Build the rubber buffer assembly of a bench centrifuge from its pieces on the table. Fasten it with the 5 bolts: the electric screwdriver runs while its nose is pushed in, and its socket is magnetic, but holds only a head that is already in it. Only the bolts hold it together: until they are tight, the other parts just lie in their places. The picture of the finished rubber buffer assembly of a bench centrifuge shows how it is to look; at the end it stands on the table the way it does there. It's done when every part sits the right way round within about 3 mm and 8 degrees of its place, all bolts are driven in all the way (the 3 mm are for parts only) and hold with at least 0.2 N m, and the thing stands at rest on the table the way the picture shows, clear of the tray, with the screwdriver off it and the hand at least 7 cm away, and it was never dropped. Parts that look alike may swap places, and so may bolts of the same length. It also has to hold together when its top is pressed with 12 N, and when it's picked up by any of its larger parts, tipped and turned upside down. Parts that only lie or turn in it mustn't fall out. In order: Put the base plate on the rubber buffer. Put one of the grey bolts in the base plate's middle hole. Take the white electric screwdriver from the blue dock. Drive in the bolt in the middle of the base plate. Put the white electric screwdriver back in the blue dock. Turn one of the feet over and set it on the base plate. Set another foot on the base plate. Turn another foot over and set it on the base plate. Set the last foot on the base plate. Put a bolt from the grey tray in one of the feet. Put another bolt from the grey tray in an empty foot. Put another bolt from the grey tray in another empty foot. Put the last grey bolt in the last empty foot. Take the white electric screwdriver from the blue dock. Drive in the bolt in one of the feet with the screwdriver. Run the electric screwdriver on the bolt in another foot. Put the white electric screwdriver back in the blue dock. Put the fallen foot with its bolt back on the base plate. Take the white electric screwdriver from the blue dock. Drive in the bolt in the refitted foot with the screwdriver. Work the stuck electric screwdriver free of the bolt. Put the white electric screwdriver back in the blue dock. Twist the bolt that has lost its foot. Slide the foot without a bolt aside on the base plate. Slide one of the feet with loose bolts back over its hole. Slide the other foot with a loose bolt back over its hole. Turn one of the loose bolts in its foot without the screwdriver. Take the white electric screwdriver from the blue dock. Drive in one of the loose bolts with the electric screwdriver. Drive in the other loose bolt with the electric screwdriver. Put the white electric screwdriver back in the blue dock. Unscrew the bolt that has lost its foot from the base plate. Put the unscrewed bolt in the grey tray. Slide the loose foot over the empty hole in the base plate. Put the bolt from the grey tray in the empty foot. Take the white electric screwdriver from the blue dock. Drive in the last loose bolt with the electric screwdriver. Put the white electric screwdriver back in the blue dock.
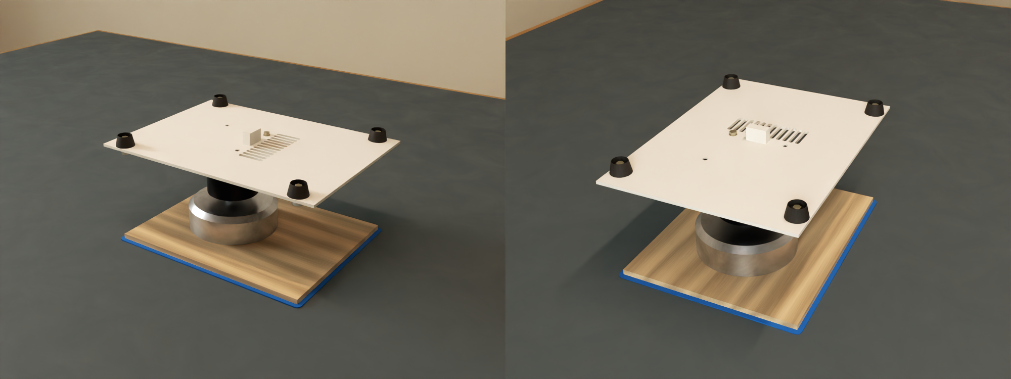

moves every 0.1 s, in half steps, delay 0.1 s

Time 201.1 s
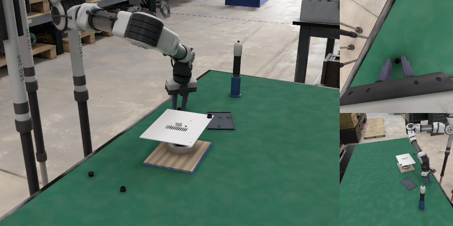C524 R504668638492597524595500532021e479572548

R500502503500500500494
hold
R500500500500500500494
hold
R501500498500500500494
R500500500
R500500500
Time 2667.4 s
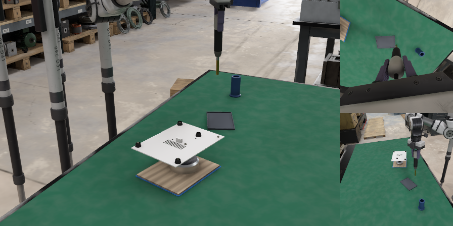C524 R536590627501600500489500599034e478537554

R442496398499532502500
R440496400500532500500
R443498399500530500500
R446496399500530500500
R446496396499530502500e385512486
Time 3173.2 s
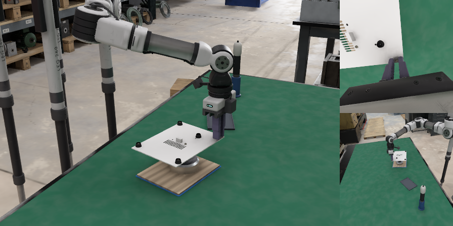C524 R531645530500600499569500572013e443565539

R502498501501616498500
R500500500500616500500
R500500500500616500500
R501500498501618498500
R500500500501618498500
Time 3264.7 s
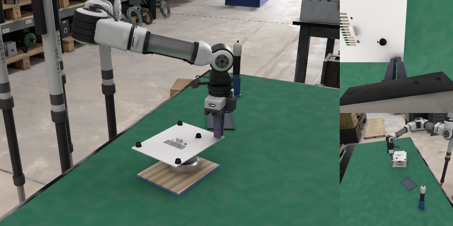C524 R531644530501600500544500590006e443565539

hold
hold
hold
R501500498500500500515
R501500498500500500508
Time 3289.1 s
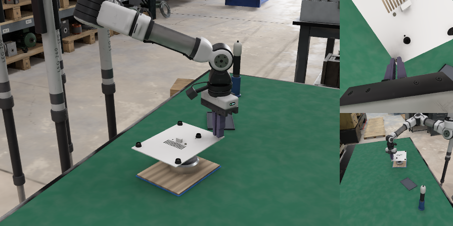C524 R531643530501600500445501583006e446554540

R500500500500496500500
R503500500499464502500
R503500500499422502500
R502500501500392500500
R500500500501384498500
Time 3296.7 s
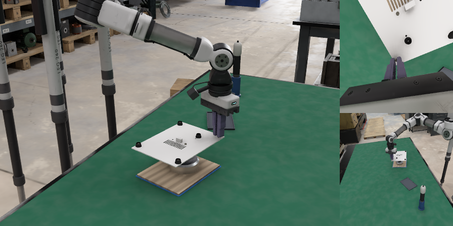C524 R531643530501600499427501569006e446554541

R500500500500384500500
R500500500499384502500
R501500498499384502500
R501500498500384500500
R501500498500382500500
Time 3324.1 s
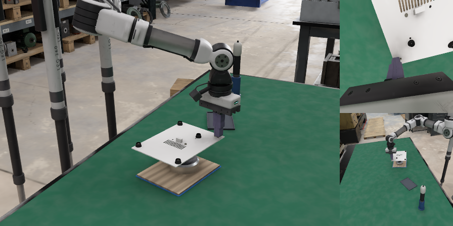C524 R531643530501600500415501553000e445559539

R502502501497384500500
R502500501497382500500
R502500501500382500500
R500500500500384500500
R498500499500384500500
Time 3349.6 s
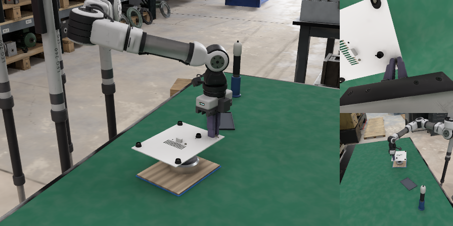C524 R528645534500600499567501574008e440566539

hold
hold
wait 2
R498504499500498500497
hold
R498504499500500500504
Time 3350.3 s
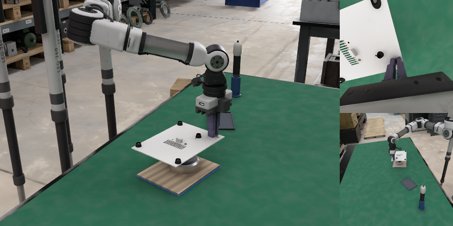C524 R528645534500600499567500574006e440566539

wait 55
R498500499
R500498497
R501492498
R500486503
R502480514500506500500
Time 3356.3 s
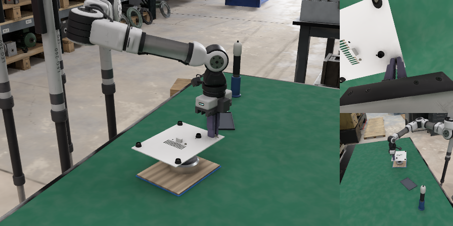C524 R528644533500600499567500574006e440565539

R503478522500518500500
R508478539500534500500
R510480553500550500500
R515486566502566501500
R517492573502580501500
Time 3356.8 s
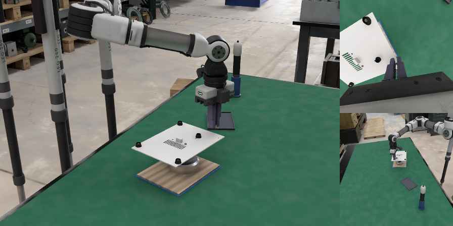C524 R529639542500600499585500553006e441561539

R518498576500590500500
R513500575500594500500
R513500575501596498500
R513500575501596498500
R515504576500596500500
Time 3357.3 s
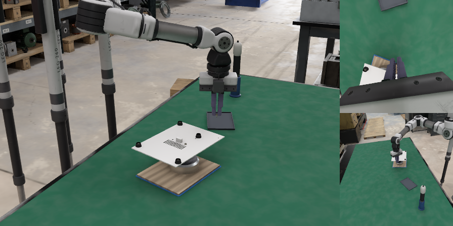C524 R533639561500600500598500478006e449558540

R514510578500596500500e539506505
R514516578500594500500
R515520576501594498500
R517520573501596498500
R517524573501596498500
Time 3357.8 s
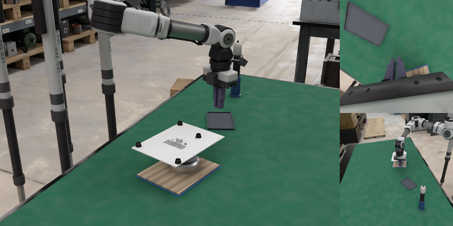C524 R537642580500600500551500414006e460560542

R516526572500596500500
R514530571502594501500
R515536566500594500500
R514544561501594498500
R512552557501592498500e544546515
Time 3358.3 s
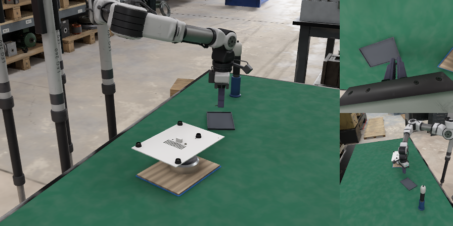C524 R540650597500600500472500404006e473565545

R507556550500588500500
R507554540500574500500
R507550530500558500500
R506540519501538498500
R500530513500524500500
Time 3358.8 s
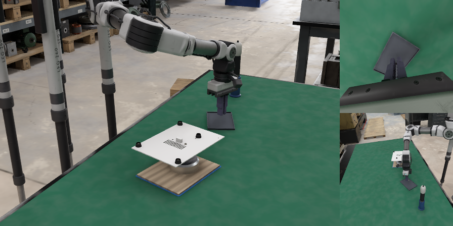C524 R542663608500600501421501439006e480576549

R499516504
R500504500500504500500
R500500500
hold
hold
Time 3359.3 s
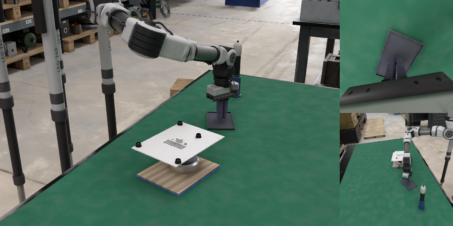C524 R542666609500600501416501445006e481578549

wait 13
R500502500
R500506500
R500510500
R501512498
R501512498
R501510498
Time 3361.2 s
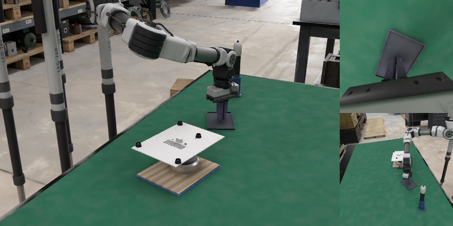C524 R542668609500600501416501445006e481579550

R500508500
hold
R499502502
hold
hold
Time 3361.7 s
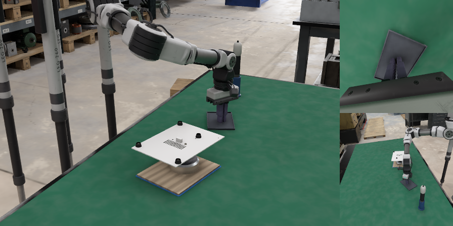C524 R542669609500600501416501445006e481580550

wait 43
R500500500500500500518
hold
hold
hold
hold
hold
hold
hold
hold
hold
hold
hold
hold
hold
hold
hold
hold
hold
hold
hold
hold
hold
hold
hold
hold
hold
hold
hold
hold
hold
hold
hold
hold
R500498500
R502496501
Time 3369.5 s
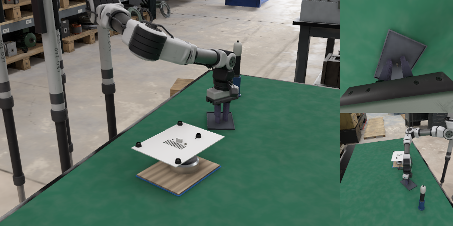C524 R542669609500600501416501445024e481580550

R502492501
R501484498
R498470493498496499500
R494456485498488499500
R489440472497476498500
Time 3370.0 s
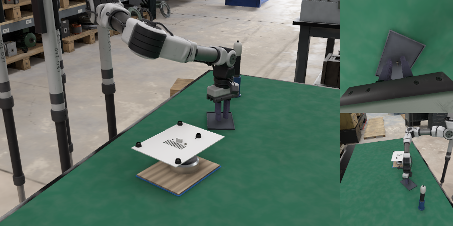C524 R542664608501600500417501444024e480576549

R484428455495464496500
R480420440494454495500
R475420426494446495500
R471428415495442494500
R464438408494438491508
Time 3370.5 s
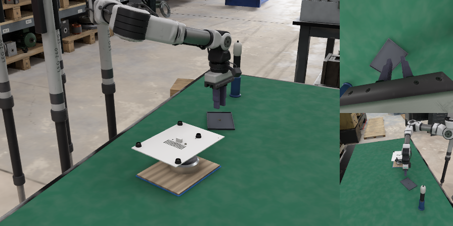C524 R538646594505600497443500418024e464560543

R465450401494438491500e383470482
R467458395496438492500
R465466391499438492500
R463470387498436489500
R464482385498436489500
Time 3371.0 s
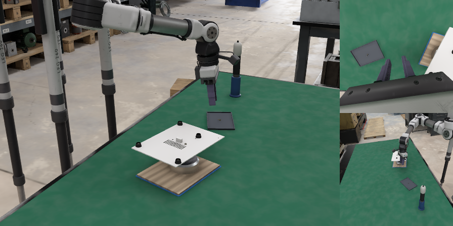C524 R529635569515599500493501400032e434556540

R464494385500438490500
R464506385502440491500
R465514393503444492500
R472516408502454494500
R480514430502466494500
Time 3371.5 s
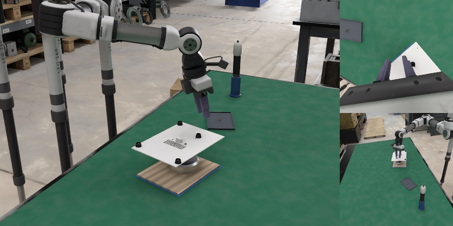C524 R520634541521597511542501409032e418564541

R488512453501478496500
R493510470500488497500
hold
R498502496
R500500500499500502500
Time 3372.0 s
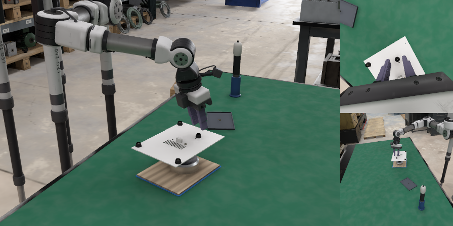C524 R518637532522596515555500416032e417567541

hold
hold
hold
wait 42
R500506500
R500514500
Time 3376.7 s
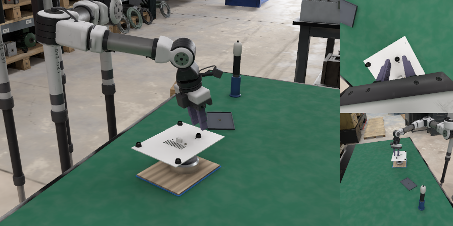C524 R518637532521597514555500416032e418567541

R500522500
R500528500
R500528500
R500526500
R502516501
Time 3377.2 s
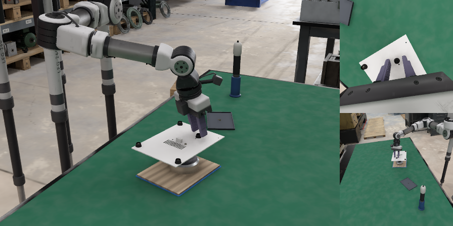C524 R518643532521597514554500416032e418570541

R502510501
hold
R500504500
R500502500500500500496
hold
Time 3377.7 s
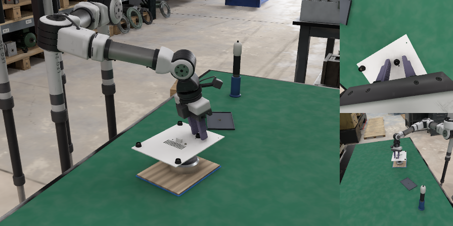C524 R518645532521597514555500416032e418571541

hold
R500500500500500500496
hold
R500500500500500500496
hold
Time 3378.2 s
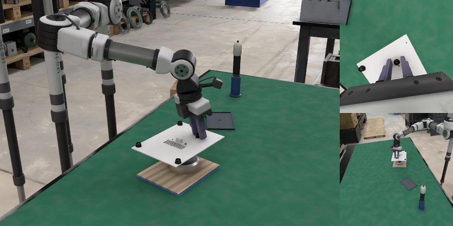C524 R518645532521597514554500416020e418571541

R500500500500500500496
hold
R500500500500500500496
hold
R500500500500500500496
hold
R500500500500500500505
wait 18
R500498500
R503494500
R507492500
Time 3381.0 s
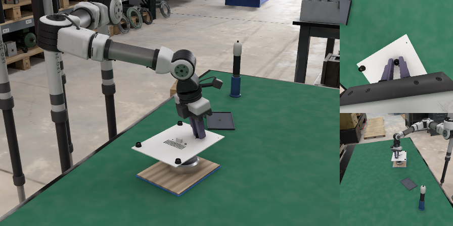C524 R518645532521597514554500416015e418571541

R514490498
R524494495
R532496494
R542498497
R548498499
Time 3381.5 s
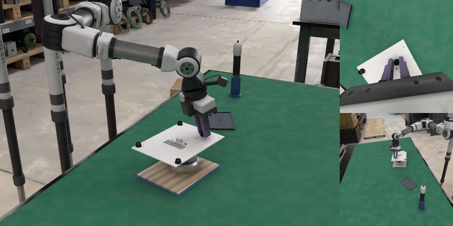C524 R524643531521597514555500416015e425570540

R545500497
R534500495
R520502497
R510502497
hold
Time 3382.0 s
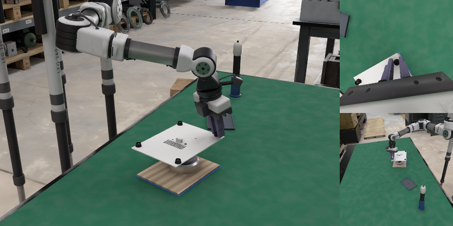C524 R532643531521597514555500416015e432571539

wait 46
R502500501
R502502501
R502504501
R502504501
R503504500
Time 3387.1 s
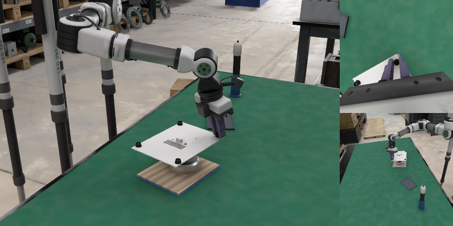C524 R533644531521597514555500416015e432571539

R501504498
R500506500
hold
R502504501
hold
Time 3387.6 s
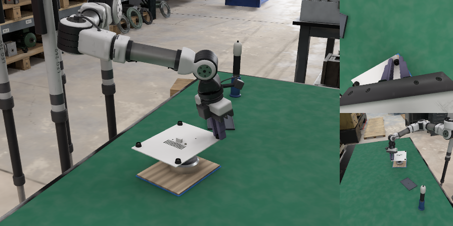C524 R533645531521597514554500416015e433572539

hold
hold
hold
hold
hold
hold
hold
hold
hold
hold
hold
hold
hold
R497502500
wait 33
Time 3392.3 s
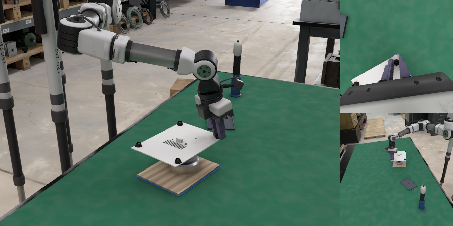C524 R533645531522597514555500416015e432572539

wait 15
R500502500500500500515
R500502500500500500511
hold
hold
hold
hold
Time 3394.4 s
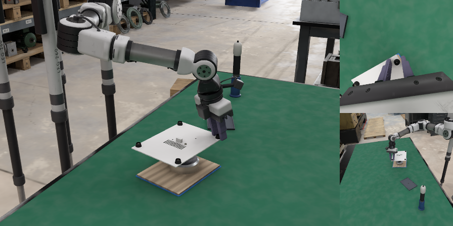C524 R533645531521597514555500416026e432572539

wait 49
R500498500
R500496500
R502488501
R502482501
R503476510501496498500
R502474521502492497500
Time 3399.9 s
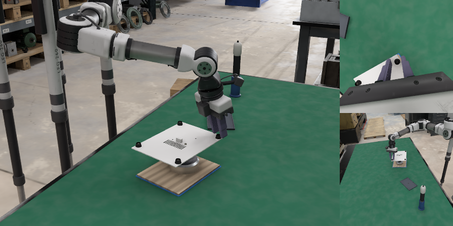C524 R533642531522597515555500417026e432571539

R505476544505484494500
R507478563508474489500
R511486588515460484500
R511494601519450482500
R512500614524442481500
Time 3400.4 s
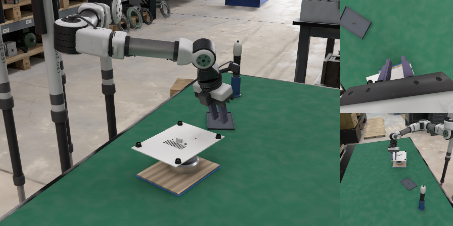C524 R535637549526592529575500434026e430574539

R509500617526438482500
R511504618529438485500
R513510615531438489500
R516522615533438493500
R516530615534436495500
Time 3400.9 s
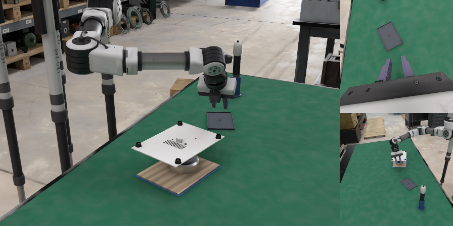C524 R538639578511578562598500482026e440589541

R514538614534436498500
R512546610534438501500
R508558599534440505500
R505568586528444509500
R504568568523452510500
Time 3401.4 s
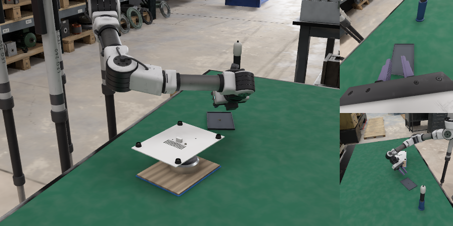C524 R540651603472556578594500534026e467604550

R504562551517462508500
R501548531512474504500
R500536520508484503500
R500520510503492502500
hold
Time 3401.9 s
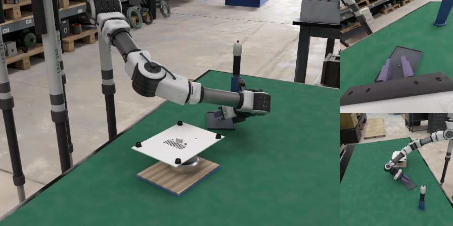C524 R540663612453547575584500554026e481610560

hold
hold
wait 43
R500500500500500500494
R501504498
R503508500500502500493
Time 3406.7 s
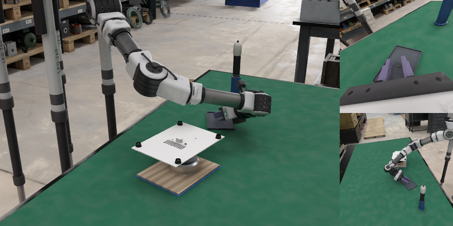C524 R540663612453547574584500554026e482610560

R503514500500502500504
R502518501500502500494
R501516498
R501514498
hold
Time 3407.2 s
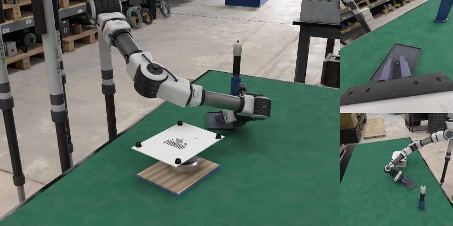C524 R541666611454547575585500553020e482612561

hold
hold
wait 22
R500500503
R500498503
hold
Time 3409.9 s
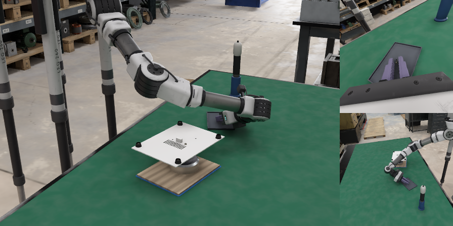C524 R541667612453547575585500553013e482612561

R499500502
R499500502500500500495
hold
hold
hold
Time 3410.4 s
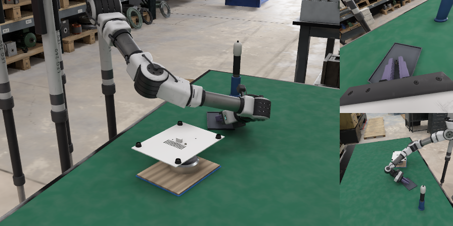C524 R541667612453547575585500553007e482612561

R500500500500500500497
hold
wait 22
R500498500
R500494500
R498490499
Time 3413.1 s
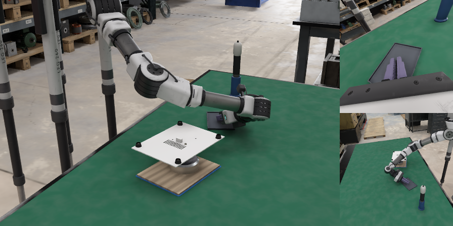C524 R541666612453547575585500553006e482612561

R498482496498504499500
R497468490497508498500
R496452482492518497500
R497440470489532494500
R497432458482548494500
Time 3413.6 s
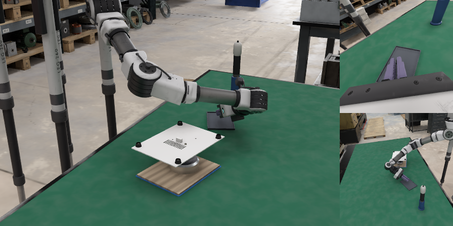C524 R540657609464552578591500542006e473608554

R493426442475562494500
R487426430469572494500
R486434419467578497500
R486444409468582503500
R486454402468582509500
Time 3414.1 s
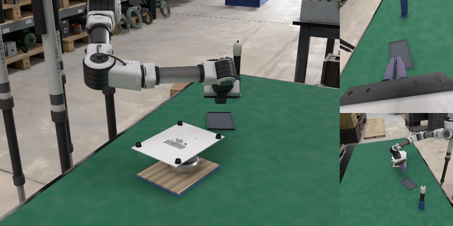C524 R538641591512572568598500482006e440595542

R486462396469582511500
R488468393470582517500
R488476390474582521500
R489484389476582525500
R486494389479582527500
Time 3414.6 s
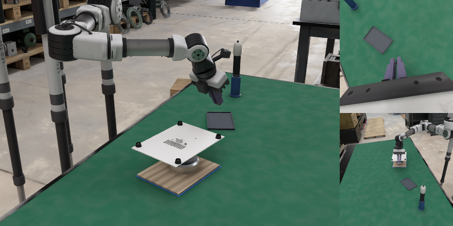C524 R534633564535589529563501422006e424572540

R487500395483578530500
R488506403489570527500
R490512417494558525500
R489514434497544518500
R491512456497528510500
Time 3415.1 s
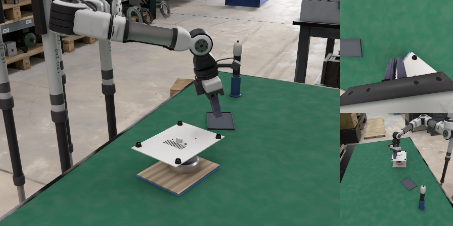C524 R532635542523597504512501401006e430559540

R495508471498514506500
hold
hold
hold
hold
hold
